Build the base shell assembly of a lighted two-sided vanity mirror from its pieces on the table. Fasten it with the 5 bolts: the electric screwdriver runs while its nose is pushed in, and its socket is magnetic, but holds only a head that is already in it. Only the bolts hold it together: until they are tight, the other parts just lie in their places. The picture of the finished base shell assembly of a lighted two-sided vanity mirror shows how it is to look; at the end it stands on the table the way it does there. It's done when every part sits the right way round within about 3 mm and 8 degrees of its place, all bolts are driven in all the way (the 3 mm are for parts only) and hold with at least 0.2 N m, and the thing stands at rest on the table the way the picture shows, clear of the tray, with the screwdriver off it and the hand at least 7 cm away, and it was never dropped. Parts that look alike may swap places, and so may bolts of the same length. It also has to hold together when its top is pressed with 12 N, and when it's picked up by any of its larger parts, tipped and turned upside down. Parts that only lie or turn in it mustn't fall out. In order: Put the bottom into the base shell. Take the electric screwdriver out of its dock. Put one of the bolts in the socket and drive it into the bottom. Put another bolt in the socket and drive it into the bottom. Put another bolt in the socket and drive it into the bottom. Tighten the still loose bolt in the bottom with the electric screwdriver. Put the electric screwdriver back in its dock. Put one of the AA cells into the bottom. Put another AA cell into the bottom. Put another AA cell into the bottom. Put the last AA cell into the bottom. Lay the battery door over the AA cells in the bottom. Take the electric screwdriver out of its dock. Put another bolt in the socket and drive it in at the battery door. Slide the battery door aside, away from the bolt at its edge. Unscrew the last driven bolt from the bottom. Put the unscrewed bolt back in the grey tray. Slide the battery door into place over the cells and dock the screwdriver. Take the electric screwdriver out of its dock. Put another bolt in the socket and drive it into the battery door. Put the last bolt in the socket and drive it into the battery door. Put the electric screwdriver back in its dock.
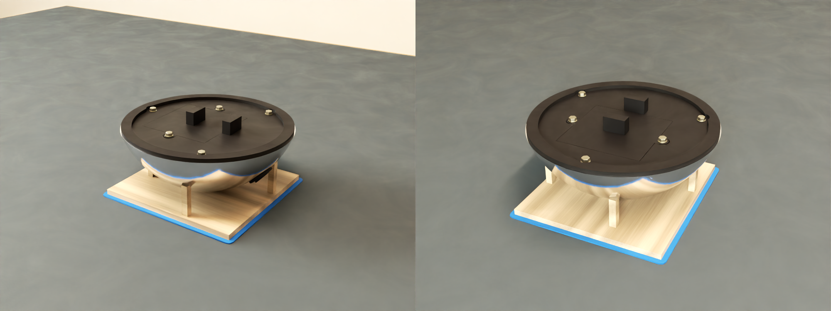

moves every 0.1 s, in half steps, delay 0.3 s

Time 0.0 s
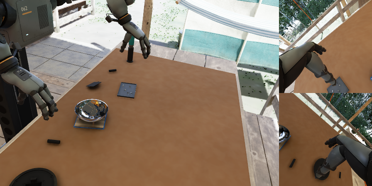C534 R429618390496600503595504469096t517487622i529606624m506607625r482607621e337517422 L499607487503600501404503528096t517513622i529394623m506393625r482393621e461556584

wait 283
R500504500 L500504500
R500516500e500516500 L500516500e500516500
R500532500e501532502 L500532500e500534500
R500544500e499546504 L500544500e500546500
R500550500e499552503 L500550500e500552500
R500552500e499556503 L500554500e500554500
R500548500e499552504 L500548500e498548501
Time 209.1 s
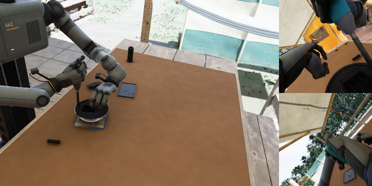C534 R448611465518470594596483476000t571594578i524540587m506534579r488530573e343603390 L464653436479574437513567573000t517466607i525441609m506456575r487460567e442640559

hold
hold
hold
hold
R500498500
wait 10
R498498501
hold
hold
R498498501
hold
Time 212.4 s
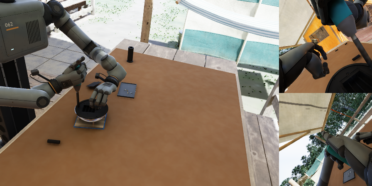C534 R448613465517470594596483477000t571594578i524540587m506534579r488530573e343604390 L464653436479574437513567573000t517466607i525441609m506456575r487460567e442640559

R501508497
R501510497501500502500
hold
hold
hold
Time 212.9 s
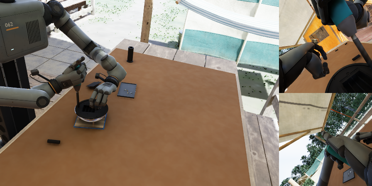C534 R448613465517470594596483477000t571594578i524540587m506534579r488530573e343604390 L464653436479574437513567573000t517466607i525441609m506456575r487460567e442640559

hold
hold
hold
hold
hold
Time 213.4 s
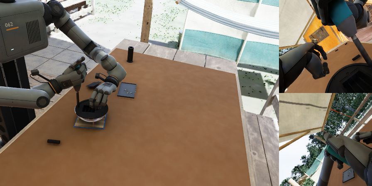C534 R448613465517470594596483477000t571594578i524540587m506534579r488530573e343604390 L464653436479574437513567573000t517466607i525441609m506456575r487460567e442640559

hold
hold
Re487530507
hold
hold
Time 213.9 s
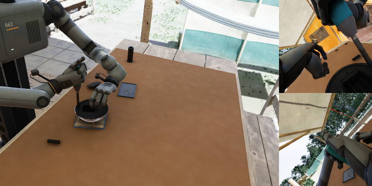C534 R448613465517470594596483477000t571594578i524540587m506534579r488530573e343604390 L464653436479574437513567573000t517466607i525441609m506456575r487460567e442640559

hold
hold
hold
R499502498
R499498498
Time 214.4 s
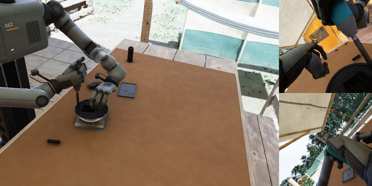C534 R448613465517470594596483477000t571594578i524540587m506534579r488530573e341607390 L464653436479574437513567573000t517466607i525441609m506456575r487460567e442640559

R501496497
R501492497
R499488498
R498482501
R499482503
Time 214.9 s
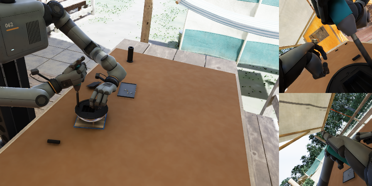C534 R448612465518470594596484477000t571594578i524540587m506534579r488530573e341606390 L464653436479574437513567573000t517466607i525441609m506456575r487460567e442641559

R499486503
R499492503
R500496500
hold
hold
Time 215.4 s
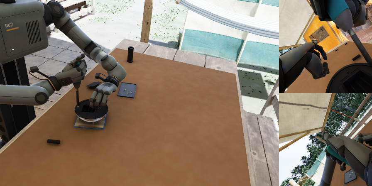C534 R448609465518470594596484477000t571594578i524540587m506534579r488530573e340605390 L464653436479574437513567573000t517466607i525441609m506456575r487460567e442640559

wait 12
R498496501
R498490501
R498486501
R501484502
R501486502
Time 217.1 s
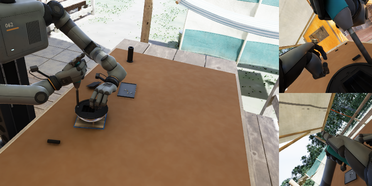C534 R448608465518469594596484477000t571594578i524540587m506534579r488530573e340605390 L464653436479574437513567573000t517466607i525441609m506456575r487460567e442640559

hold
hold
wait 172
L506492511504500501500
L513484525508502499500
L522486543515504499500
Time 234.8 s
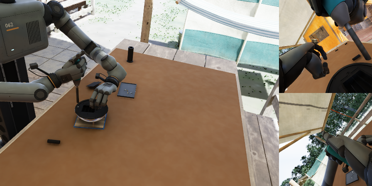C534 R448606465518469594596484477000t571594578i524540587m506534579r488530573e340604390 L464653436479574437513567573000t517466607i525441609m506456575r487460567e442640559

L530496559522504501500
L540506571523504500500
L546512581525504499500
L549518589528504501500
L550522593528506501500
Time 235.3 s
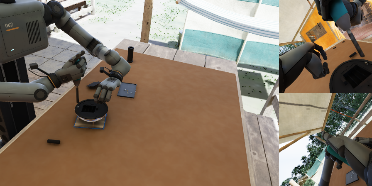C534 R448606465518469594596484477000t571594578i524540587m506534579r488530573e340604390 L468652445477581445515558580000t517466607i525441609m506456575r487460567e445636564

L549526591526506501500e515466529
L548528587526506501500
L548530587528504501500
L548534587527504499500
L548534587525504499500
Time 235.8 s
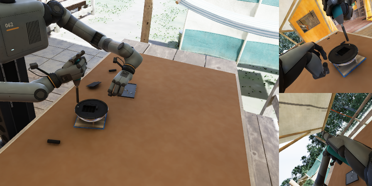C534 R448606465518470594596484477000t571594578i524540587m506534579r488530573e340603390 L481657470475591467518538591001t517466607i525441609m506456575r487460567e449628574

L544534582523506500500
L542534576523506500500
L537534568522504501500
L531532557519502500500
L525532546516502498500
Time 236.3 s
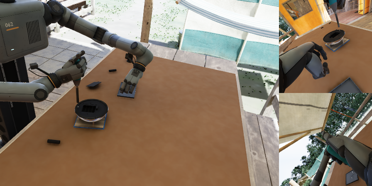C534 R448606465518470594596484477000t571594578i524540587m506534579r488530573e340603390 L494665495474596490522516596001t517466607i525441609m506456575r487460567e451622577

L518528532510502499500
L509526520
L503516509
hold
hold
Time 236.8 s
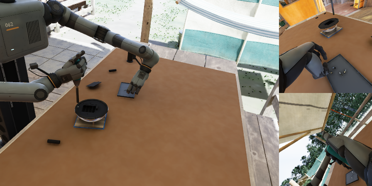C534 R448606465518470594596484477000t571594578i524540587m506534579r488530573e340603390 L502674510473596506524501597001t517466607i525441609m506456575r487460567e453620575

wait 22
L498500501
L496506506502494499500
L490510514502488499500e490500531
L487512517502484499500
L487514517500484500500
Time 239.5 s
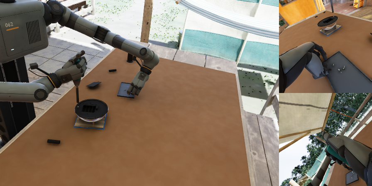C534 R448606465518469594596484477000t571594578i524540587m506534579r488530573e340603390 L502676511473596506524500597001t517466607i525441609m506456575r487460567e453621575

L493514509500490500500
L497512503500496500500
L500508500
L500506500
hold
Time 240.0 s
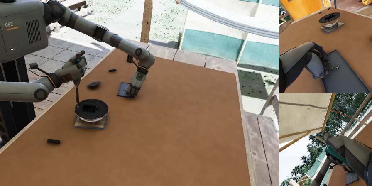C534 R448606465518470594596484477000t571594578i524540587m506534579r488530573e340603390 L499680514473596504513499599001t517466607i525441609m506456575r487460567e450622583

hold
hold
hold
hold
hold
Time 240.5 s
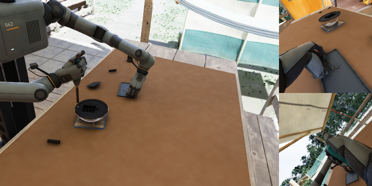C534 R448606465518470594596484477000t571594578i524540587m506534579r488530573e340603390 L499681514473596504512499599001t517466607i525441609m506456575r487460567e450622582

hold
L498500501
L498502501
hold
hold
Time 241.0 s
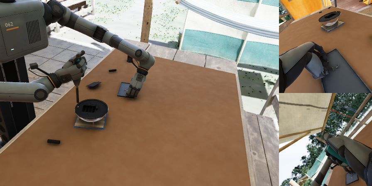C534 R448606465518469594596484477000t571594578i524540587m506534579r488530573e340603390 L499681514473596504512499599000t517466607i525441609m506456575r487460567e450622582

Li500499501
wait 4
Lt500497500i500502500
Lt500495500i499505500
hold
L500498500t500496501i499505500
L500502500i500505500
Lt500497501
Lt500501500i500501499
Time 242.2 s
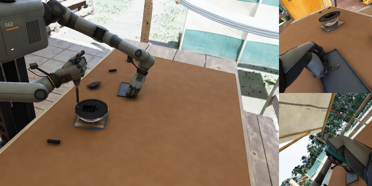C534 R448606465518469594596484477000t571594578i524540587m506534579r488530573e340603390 L499681514473596504512499599000t517462607i525445609m506456575r487460567e449622582

R500498500 Lt501498498i500502497m500500498r500500498
Li500503497m500500497r500500497
L497500499m500500497
L498496501m500500497r500500497
L500492500m500500497r500500497
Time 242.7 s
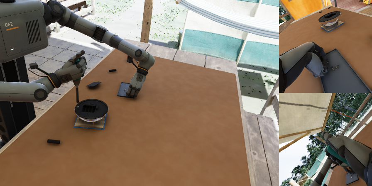C534 R448606465518470594596484477000t571594578i524540587m506534579r488530573e340603390 L499681514473596504512499599000t518460607i524448609m506456574r487460566e449622582

L500490500t500497499m500500497r500500497
Lm500500497r500500497
Lm500500497
Lm500500497r500499498
Lm500499498
